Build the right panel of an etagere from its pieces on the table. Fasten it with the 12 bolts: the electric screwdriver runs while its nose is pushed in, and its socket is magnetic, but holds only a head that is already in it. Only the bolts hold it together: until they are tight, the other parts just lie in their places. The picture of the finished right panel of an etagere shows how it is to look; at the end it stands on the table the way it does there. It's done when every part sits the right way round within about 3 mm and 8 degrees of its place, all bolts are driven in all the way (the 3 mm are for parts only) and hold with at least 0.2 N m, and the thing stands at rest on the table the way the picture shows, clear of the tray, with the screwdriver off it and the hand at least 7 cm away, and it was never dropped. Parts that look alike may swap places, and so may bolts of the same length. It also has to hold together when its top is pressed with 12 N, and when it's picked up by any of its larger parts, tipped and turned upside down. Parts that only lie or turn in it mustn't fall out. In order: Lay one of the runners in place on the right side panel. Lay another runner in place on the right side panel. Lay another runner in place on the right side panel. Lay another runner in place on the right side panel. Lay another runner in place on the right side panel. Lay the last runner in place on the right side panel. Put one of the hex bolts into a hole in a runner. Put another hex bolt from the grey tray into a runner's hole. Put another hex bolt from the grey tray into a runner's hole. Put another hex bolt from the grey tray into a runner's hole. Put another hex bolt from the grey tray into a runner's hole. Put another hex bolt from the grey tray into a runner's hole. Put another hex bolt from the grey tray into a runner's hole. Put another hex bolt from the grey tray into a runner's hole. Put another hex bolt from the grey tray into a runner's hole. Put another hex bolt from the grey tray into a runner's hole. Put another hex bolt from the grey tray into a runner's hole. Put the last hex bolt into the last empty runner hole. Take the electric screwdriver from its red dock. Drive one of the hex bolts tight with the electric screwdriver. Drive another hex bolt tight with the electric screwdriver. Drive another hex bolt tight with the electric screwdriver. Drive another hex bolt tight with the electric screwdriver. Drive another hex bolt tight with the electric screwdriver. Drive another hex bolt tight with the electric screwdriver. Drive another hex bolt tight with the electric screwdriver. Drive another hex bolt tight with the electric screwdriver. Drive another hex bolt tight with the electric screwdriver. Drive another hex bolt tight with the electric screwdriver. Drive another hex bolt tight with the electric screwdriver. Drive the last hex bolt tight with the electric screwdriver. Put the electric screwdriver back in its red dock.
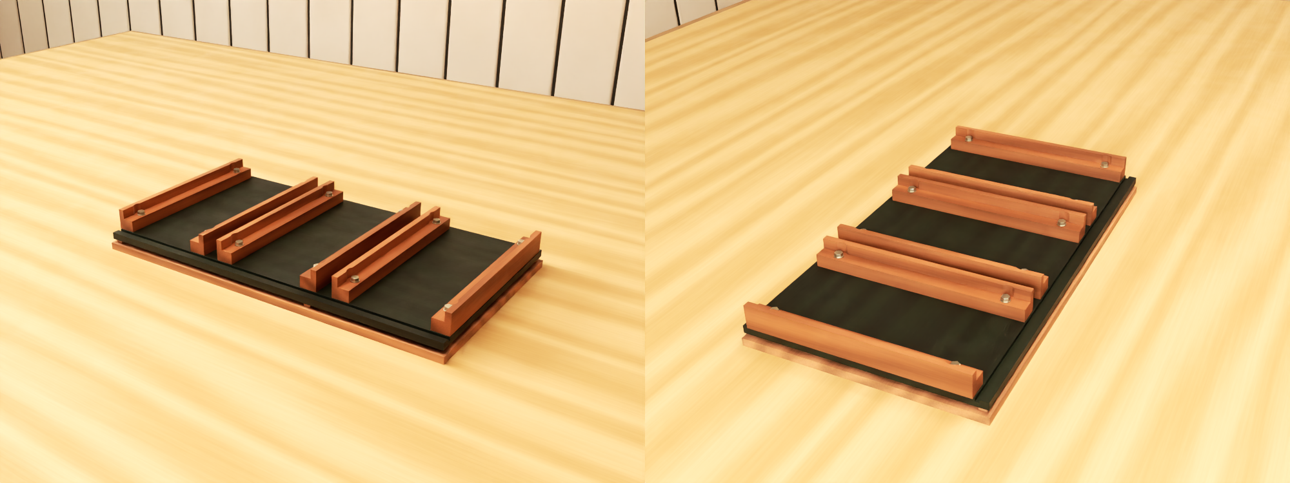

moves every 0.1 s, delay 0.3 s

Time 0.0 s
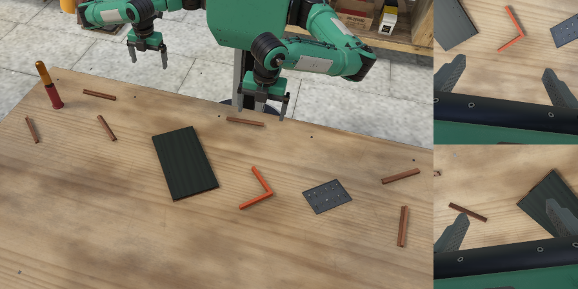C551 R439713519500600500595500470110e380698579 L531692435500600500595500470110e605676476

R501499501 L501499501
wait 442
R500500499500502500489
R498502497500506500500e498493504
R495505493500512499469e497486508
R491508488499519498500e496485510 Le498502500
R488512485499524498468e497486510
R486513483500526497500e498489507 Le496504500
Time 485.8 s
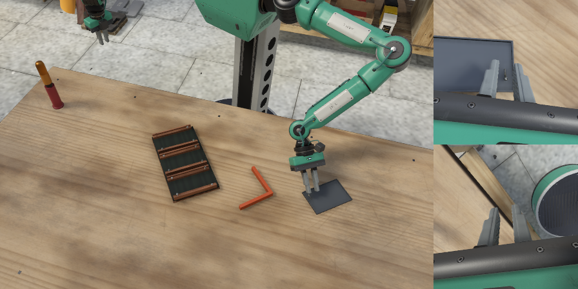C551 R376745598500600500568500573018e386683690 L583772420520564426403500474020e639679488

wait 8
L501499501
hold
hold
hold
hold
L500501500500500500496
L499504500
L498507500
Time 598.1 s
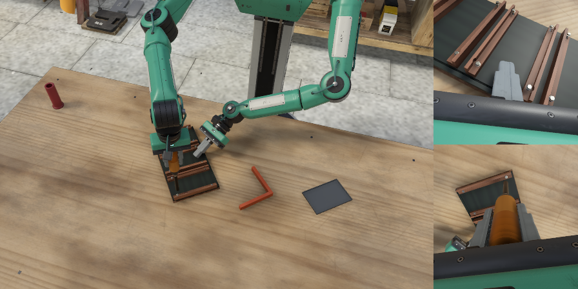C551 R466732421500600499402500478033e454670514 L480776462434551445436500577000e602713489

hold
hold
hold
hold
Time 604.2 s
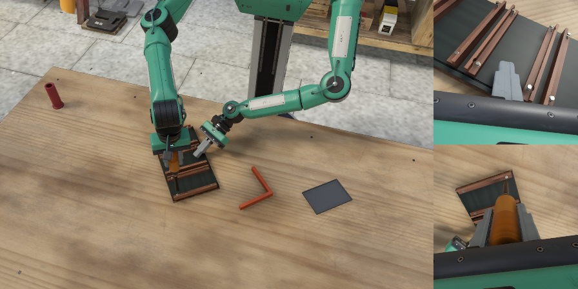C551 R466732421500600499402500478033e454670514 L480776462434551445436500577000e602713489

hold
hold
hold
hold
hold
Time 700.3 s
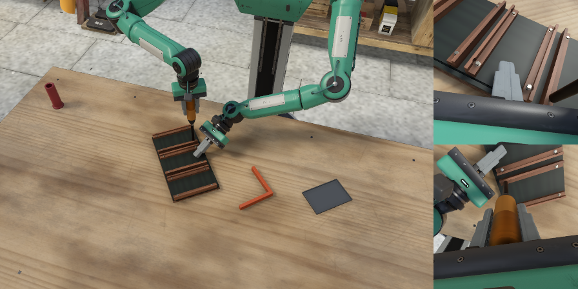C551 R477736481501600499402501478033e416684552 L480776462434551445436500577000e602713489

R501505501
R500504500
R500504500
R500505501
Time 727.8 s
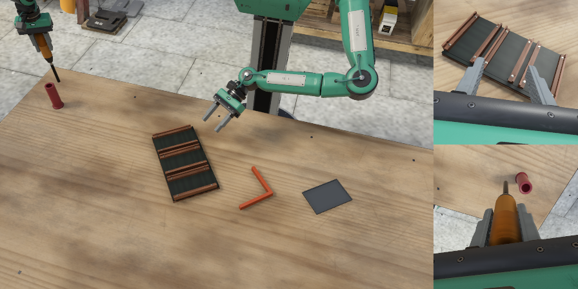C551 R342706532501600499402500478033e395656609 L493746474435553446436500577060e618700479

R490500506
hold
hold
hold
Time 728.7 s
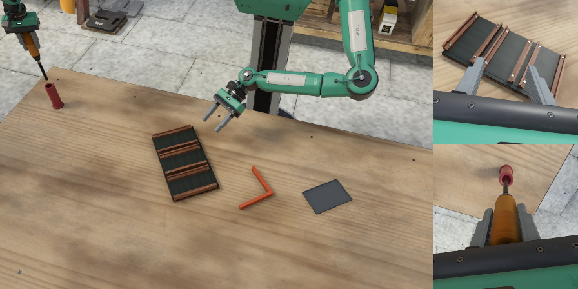C551 R329708537500600500402500478033e395657605 L493746474435553446436500577060e618700479

R502529500
R502538500e501509493
R501542501
R500539501
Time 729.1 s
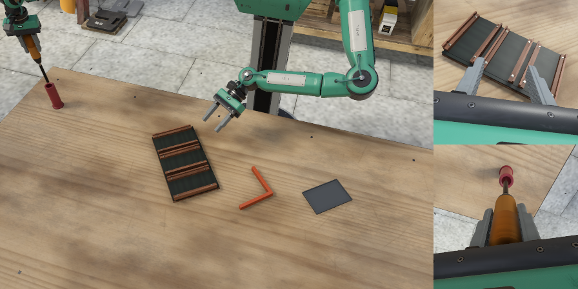C551 R329713537500600500402500478033e395658605 L493746474435553446436500577060e618700479

R500536501
R501528501
R502521501
R502513502
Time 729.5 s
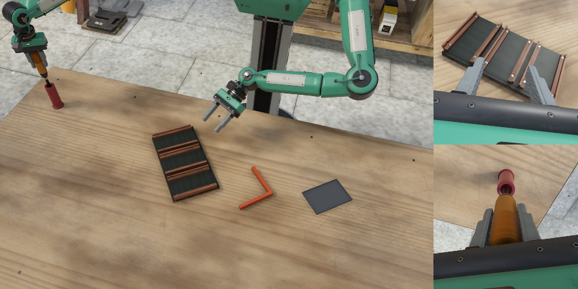C551 R329731536500600500402500478033e395663602 L493746474435553446436500577060e618700479

R503507502
R503502501
hold
hold
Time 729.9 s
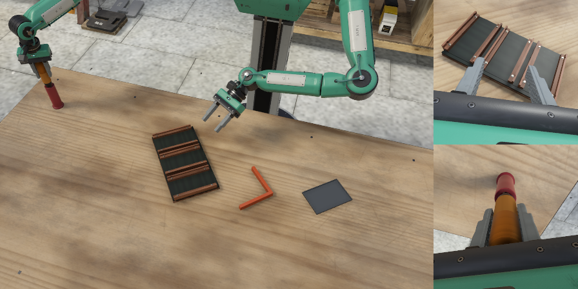C551 R329742537500600500402500478033e396667600 L493746474435553446436500577060e618700479

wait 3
R502499501500500500515
R502499501500500500513
hold
hold
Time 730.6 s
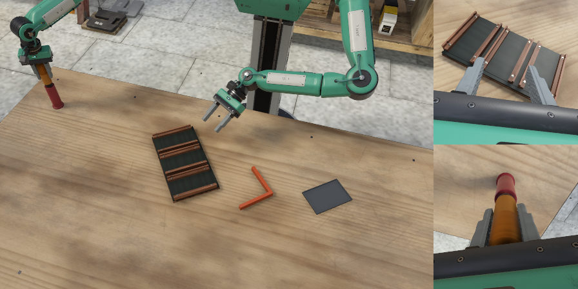C551 R329743537500600499402499478033e396667600 L493746474435553446436500577060e618700479

R502498500500500500506
R502493500
R502487501500500500510
R502477500
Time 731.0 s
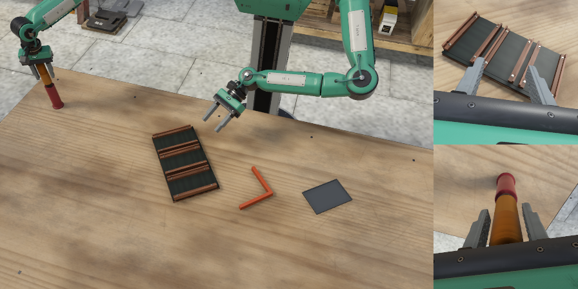C551 R329743537500600499402500478046e396667600 L493746474435553446436500577060e618700479

R502467499500500500506
R502458501
R502454501
R501457501
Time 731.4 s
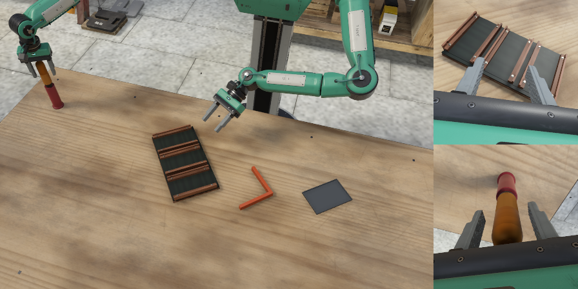C551 R329738536500600500402500478062e396665601 L493746474435553446436500577060e618700479

R501466501
R501481501
R502493500500500500505
hold
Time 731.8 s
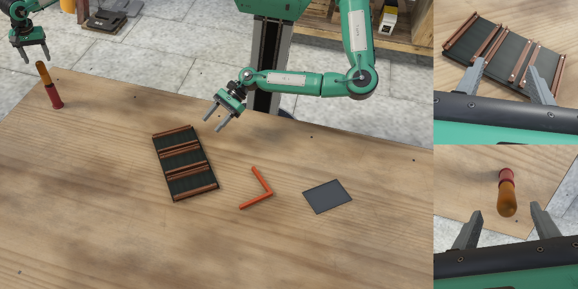C551 R330722536500600500402500478068e395659604 L493746474435553446436500577060e618700479

R501499501
R501499502500500500497
hold
R502498501
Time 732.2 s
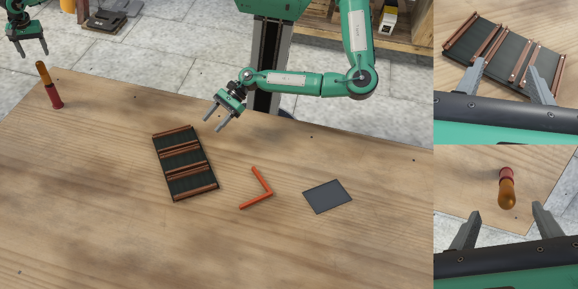C551 R330716536500600500402500478073e395658604 L493746474435553446436500577060e618700479

hold
hold
hold
hold
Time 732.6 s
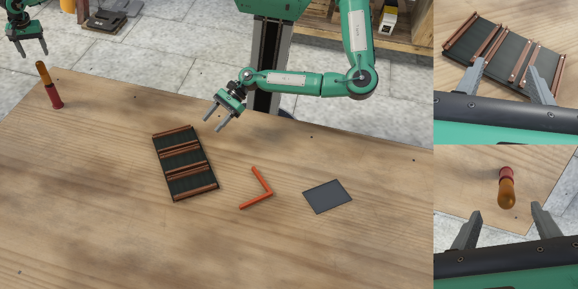C551 R329716536500600500402500478070e395658604 L493746474435553446436500577060e618700479

hold
hold
hold
hold
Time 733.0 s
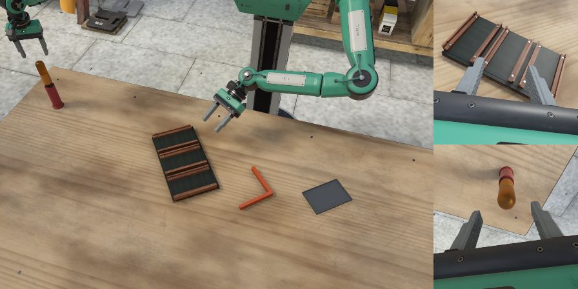C551 R329716536500600500402500478070e395658604 L493746474435553446436500577060e618700479

hold
hold
hold
hold
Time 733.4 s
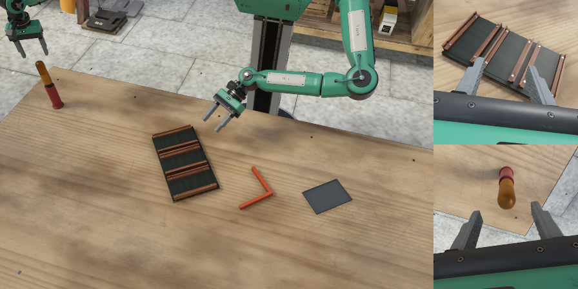C551 R329716536500600500402500478070e395658604 L493746474435553446436500577060e618700479

done
